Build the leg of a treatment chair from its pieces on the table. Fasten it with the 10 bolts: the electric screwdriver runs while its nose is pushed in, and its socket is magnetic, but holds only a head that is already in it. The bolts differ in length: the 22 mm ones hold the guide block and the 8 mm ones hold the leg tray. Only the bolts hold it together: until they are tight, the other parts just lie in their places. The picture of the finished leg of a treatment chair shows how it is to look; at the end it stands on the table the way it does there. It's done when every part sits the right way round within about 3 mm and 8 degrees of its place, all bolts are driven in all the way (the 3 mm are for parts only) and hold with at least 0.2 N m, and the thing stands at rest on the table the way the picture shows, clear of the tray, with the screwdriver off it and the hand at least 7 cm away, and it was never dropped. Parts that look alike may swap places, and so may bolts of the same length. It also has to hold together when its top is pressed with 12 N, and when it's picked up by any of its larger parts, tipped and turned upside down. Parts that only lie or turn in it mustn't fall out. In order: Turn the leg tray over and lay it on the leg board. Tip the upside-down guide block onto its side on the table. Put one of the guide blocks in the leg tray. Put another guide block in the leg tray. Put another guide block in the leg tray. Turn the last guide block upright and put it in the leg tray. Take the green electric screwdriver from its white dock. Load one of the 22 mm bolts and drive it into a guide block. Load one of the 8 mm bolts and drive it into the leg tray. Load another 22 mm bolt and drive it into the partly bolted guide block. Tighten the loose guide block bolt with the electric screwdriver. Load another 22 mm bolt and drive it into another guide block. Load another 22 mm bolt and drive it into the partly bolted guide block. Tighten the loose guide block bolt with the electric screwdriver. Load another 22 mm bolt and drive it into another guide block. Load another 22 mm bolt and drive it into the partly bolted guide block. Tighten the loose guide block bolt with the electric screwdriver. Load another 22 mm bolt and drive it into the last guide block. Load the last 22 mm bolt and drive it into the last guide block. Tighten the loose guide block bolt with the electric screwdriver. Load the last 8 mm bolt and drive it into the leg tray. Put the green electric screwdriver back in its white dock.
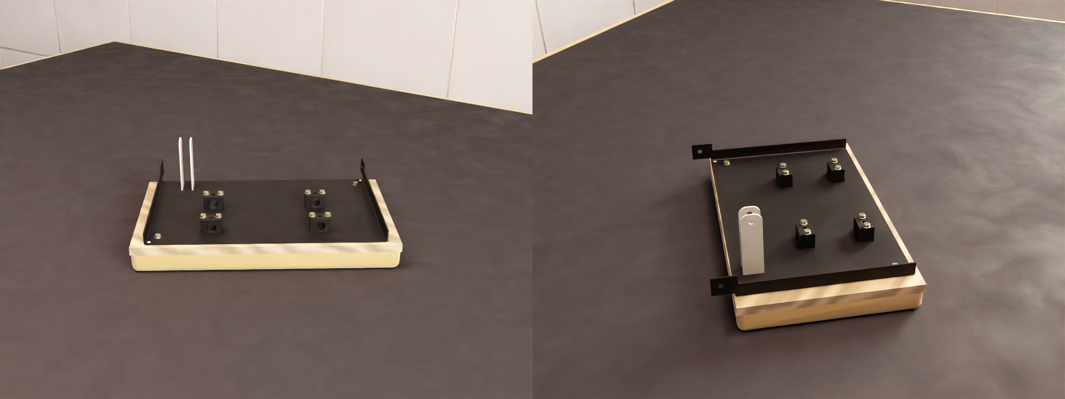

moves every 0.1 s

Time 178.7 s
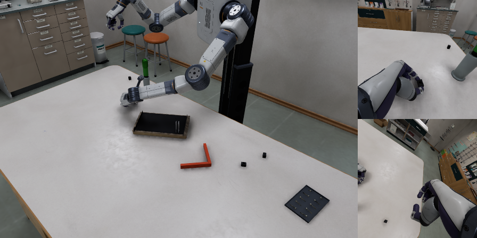C536 R406631645500600500416500445009t517530606i518565608m506544574r490540566l479539559e459640708 L432712578523578558593499463008t515469624i515439625m507455563r490457556l478458551e518647529

L500502500
L500502500
L500502500
L500502500
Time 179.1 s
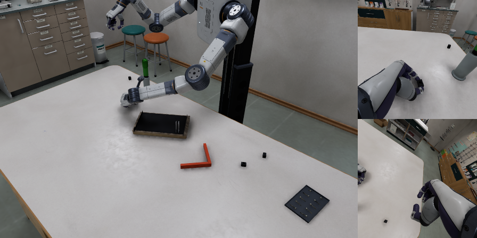C536 R406631645500600500416500445009t517530606i518565608m506544574r490540566l479539559e459640708 L432712578523578558593499463008t515469624i515439625m507455563r490457556l478458551e518648529

L500502500
L500502500
L500503500
L500500500
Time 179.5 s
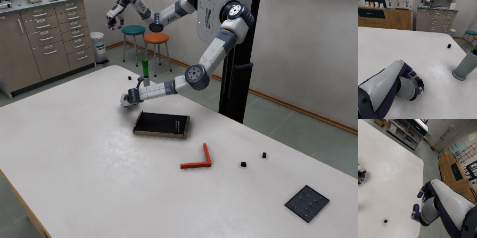C536 R406631645500600500416500445009t517530606i518565608m506544574r490540566l479539559e459640708 L432713578523578558593499463008t516469624i515439625m507455563r490457556l478458551e518648530

hold
L500500501
L500500500
hold
L500500500
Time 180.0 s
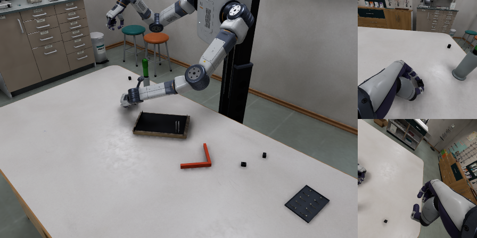C536 R406631645500600500416500445009t517530606i518565608m506544574r490540566l479539559e459640708 L432713578523578558593499463008t516469624i515439625m507455563r490457556l478458551e518648529

Lt500493498i501507498
Lt500498500i500502500
Lt500501500i500499500
Lt500504500i500497500
Lt500504500i500496500
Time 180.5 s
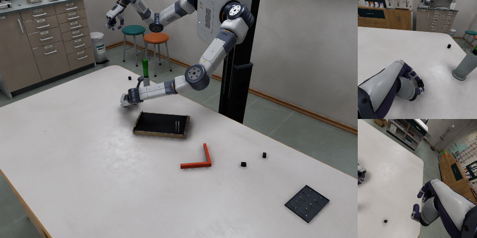C536 R406631645500600500416500445009t517530606i518565608m506544574r490540566l479539559e459640708 L432713578523578558593499463011t516471624i515437625m507455563r490457556l478458551e518648529

Li500497500
Lt500502500
Lt500502500
hold
Lt500501500
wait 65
L500499500
